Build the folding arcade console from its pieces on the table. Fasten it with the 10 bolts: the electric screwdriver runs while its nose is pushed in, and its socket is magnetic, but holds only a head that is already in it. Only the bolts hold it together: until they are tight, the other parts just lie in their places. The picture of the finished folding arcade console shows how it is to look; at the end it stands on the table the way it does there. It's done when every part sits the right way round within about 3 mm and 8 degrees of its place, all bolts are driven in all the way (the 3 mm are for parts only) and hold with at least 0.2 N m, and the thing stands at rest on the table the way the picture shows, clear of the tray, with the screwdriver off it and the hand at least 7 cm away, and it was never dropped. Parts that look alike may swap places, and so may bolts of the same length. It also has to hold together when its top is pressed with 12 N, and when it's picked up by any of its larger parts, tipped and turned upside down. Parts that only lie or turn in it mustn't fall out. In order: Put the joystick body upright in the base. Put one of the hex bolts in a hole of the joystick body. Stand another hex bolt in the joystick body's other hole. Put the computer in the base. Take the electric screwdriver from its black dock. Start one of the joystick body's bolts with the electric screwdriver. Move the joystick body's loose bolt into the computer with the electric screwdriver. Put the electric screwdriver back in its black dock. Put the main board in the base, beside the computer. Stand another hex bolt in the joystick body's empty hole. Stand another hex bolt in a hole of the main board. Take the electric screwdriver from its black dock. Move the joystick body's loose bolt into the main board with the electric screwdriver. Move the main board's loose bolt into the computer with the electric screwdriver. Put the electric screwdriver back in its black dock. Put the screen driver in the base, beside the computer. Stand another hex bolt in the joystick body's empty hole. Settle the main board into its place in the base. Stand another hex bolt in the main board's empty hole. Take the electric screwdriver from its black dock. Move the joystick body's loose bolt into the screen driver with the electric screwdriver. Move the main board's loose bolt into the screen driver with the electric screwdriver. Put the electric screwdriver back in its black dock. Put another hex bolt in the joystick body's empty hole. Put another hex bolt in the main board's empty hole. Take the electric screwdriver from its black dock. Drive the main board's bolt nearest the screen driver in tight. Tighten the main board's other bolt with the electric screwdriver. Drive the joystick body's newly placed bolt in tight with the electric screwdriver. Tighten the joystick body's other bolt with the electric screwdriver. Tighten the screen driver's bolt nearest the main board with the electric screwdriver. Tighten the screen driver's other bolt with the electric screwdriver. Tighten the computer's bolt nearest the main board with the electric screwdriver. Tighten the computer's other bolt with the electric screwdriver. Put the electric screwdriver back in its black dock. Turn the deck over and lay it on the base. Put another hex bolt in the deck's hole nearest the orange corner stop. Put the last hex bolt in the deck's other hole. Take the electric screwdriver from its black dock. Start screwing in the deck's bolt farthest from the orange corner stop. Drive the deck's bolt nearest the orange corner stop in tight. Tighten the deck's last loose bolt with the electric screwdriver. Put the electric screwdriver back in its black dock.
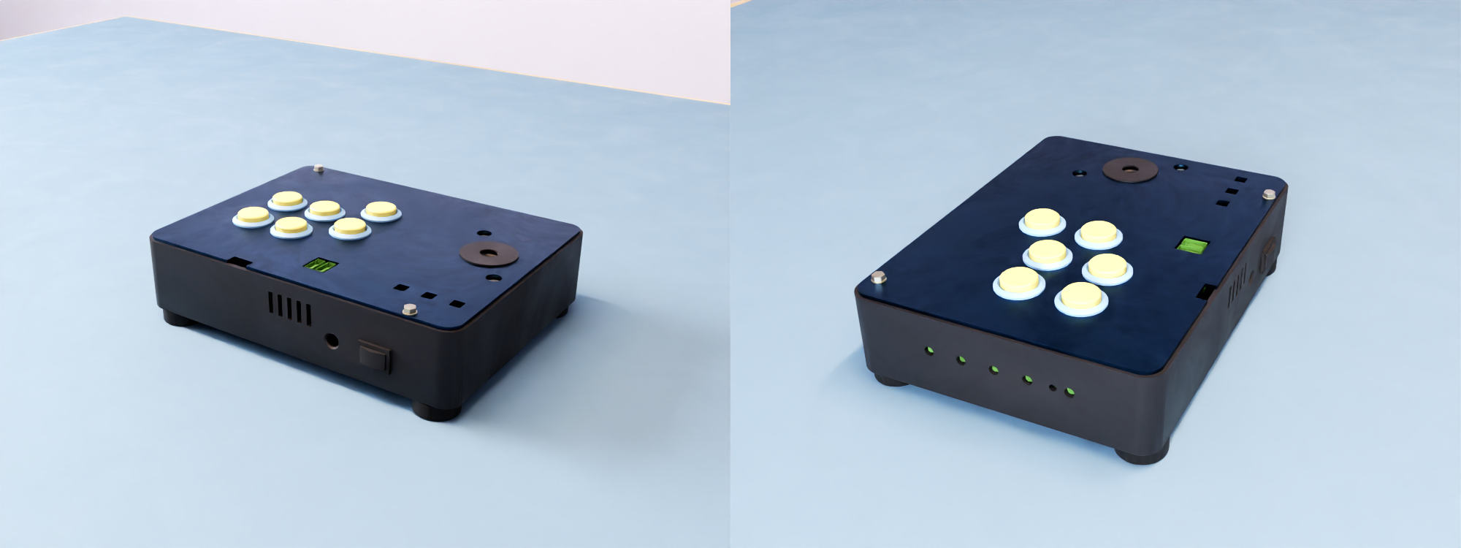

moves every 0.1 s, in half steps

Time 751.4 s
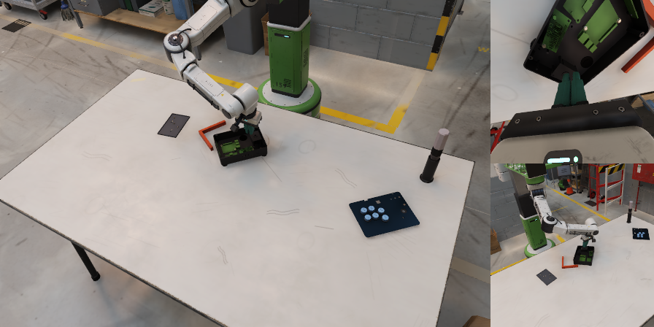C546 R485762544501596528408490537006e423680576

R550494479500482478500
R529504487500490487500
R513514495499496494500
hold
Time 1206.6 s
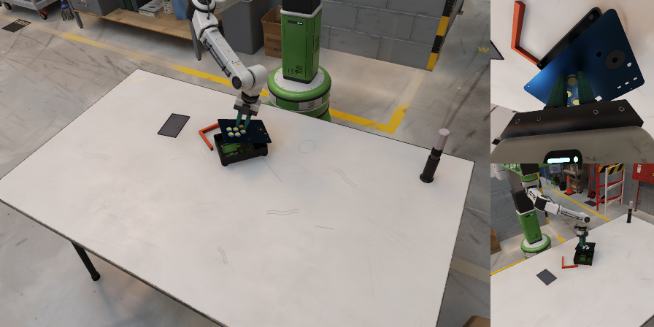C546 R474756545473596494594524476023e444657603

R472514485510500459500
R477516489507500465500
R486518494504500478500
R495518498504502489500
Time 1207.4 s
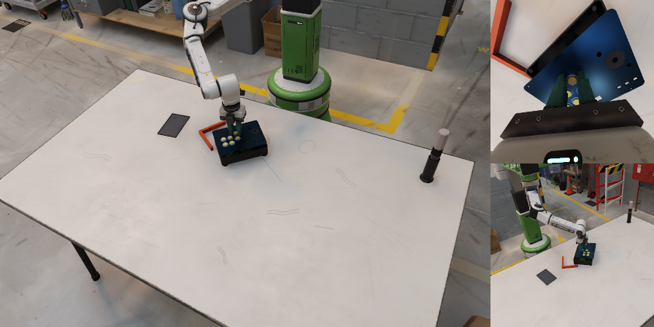C546 R469761542501600500597499477023e437669610

hold
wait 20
R501498502
R498506510
R499516521498500501500
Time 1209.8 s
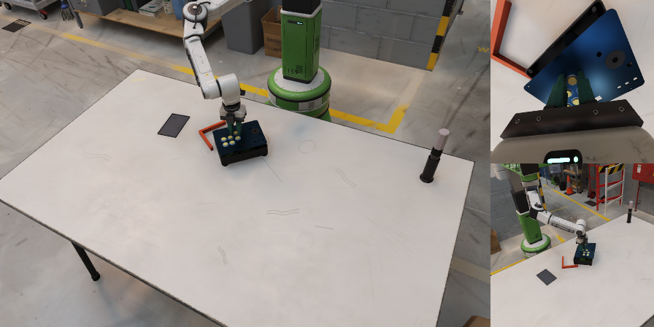C546 R469761543501600500597500477023e437669611

R498526523496500500500
R499534521
R499532512
R502522504
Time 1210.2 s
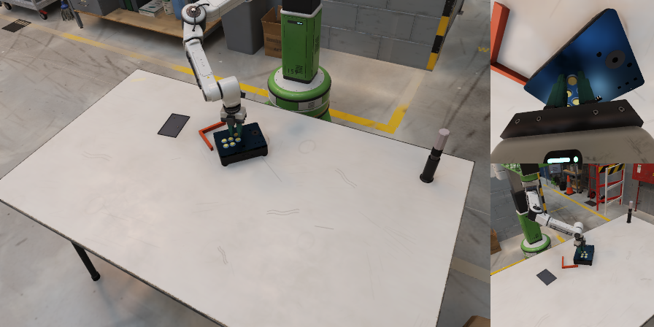C546 R469768547501600499597499477023e435672613

R502510499
hold
R500500500
R498500501
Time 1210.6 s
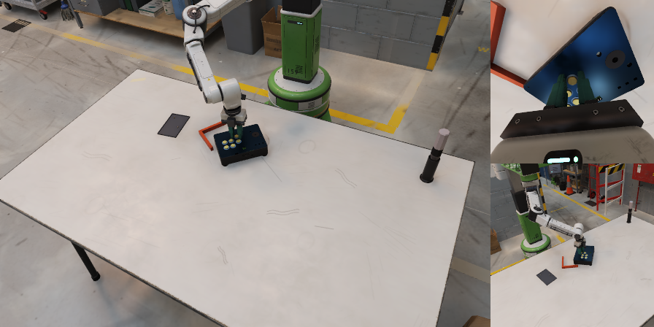C546 R469770546500600498597499477023e436673613

R500502500
hold
hold
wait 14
R500498500498500501514
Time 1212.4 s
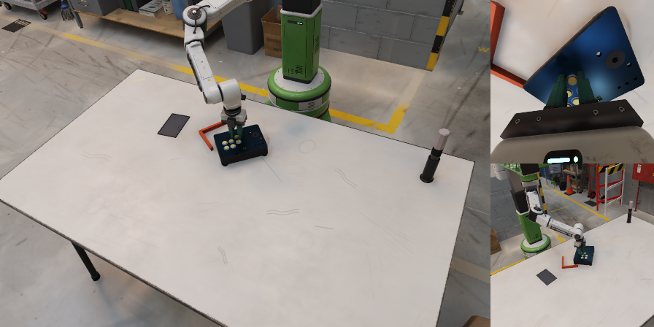C546 R469770546501600499597499477023e436673613

R500498500500500500508
hold
hold
hold
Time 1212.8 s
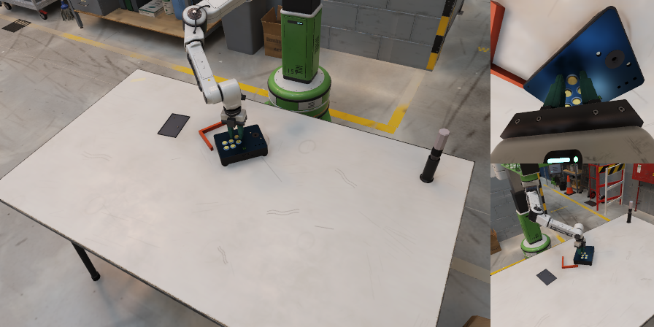C546 R469770546501600499597499477034e436673613

hold
hold
hold
R501500502
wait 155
R500498500
R498484501498502501500
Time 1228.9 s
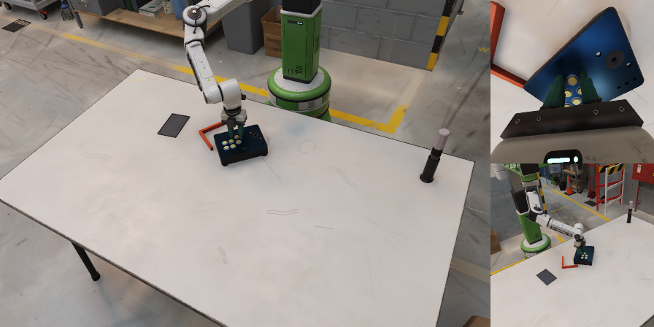C546 R469770546501600499597499477031e436673613

R495468503498506501500
R487466509496520500500
R478476514492536502491
R472490516489544501500
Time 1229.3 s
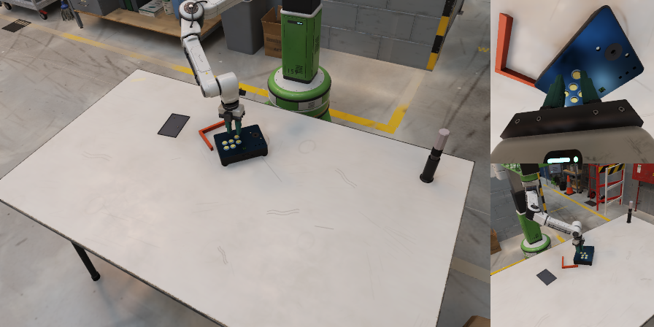C546 R466764548499600495593499463031e432668616

R471500517488546499500
R467508519486552498500
R463508521484556499500
R462508522483560497500
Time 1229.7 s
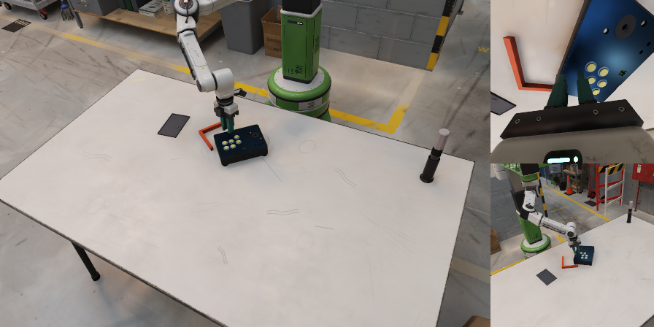C546 R459765552496599486572493431022e427667624

R459508521481562494500
R456510520480562492500
R456510520480560492500e475516553
R458508519479560490500
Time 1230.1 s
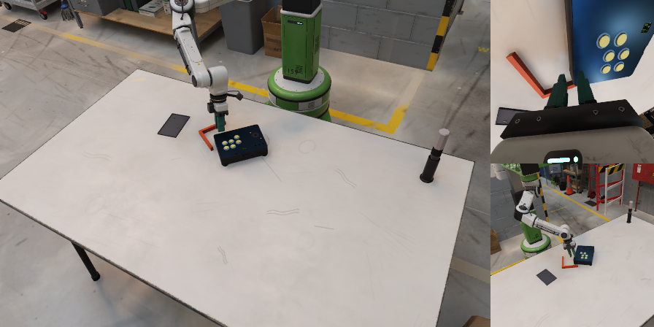C546 R450768556492596474534479408022e422668634

R456506520478560487500
R452504520478560484500
R452506520478560484500
R451506518478558482500
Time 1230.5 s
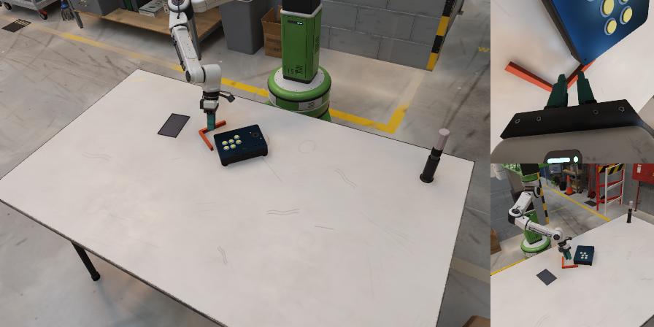C546 R440769561488592464489463408022e417674647

R452506520475558481500
R448506522474558480500
R450504521476556479500
R450502521475554477500
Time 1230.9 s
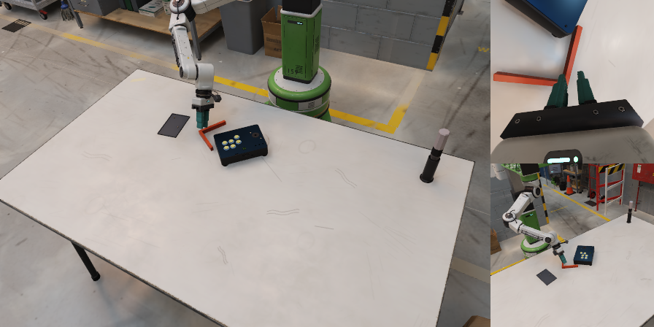C546 R429770565484587453447453430022e416684664

R448502522474554475500
R447502524473552473500
R447504524472552472500
R446504527472550472500
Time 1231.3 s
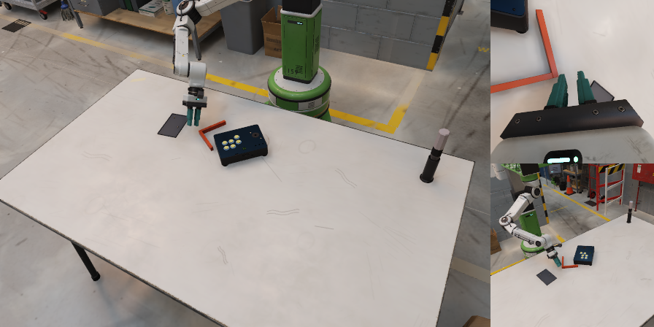C546 R418771570480580444416456467022e420696680

R448504526471550470500
R447504529470548468500
R449506528472544467500
R453506526474540471500
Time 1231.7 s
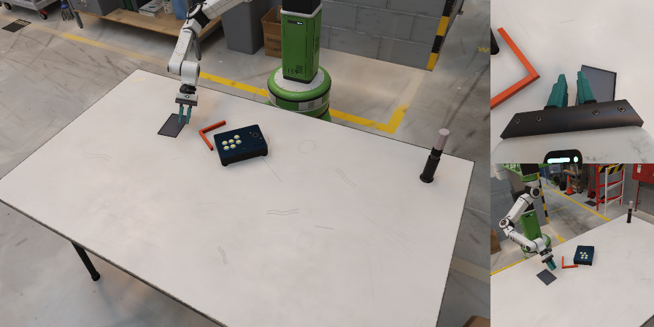C546 R407772576477573435403476507022e428707693

R457506522477534472500
R464508518479528477500
R470510515483524480500
R482514509488516486500
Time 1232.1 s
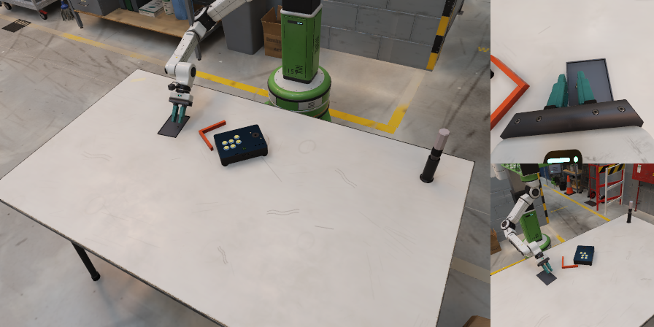C546 R399774580475567430405497530022e434714698

R489516505495508494500
R499514503
hold
hold
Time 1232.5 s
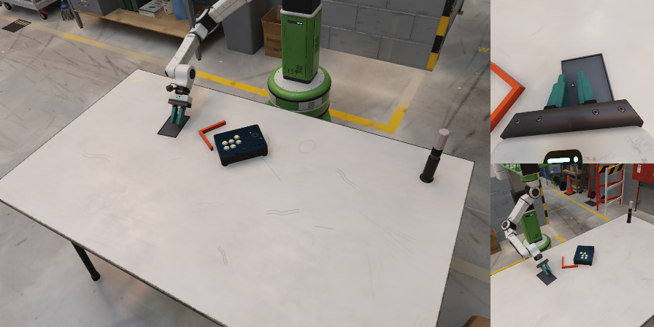C546 R398776581475566429406500534022e435715699

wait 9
R500500500500500500492
R499504498
R503510496500502500500
R503514496
